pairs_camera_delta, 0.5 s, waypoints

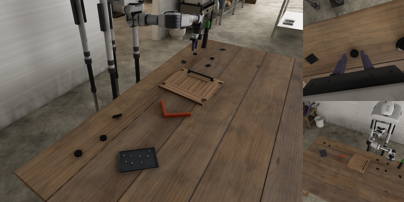R 331 -408 1583, -1 80 60, 55 -49 67, 42. Base. Camera 672, 0 -80 -60

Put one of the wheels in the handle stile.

position x=+0 y=+28 z=+22 rotation rx=+0.0 ry=+0.1 rz=-0.2
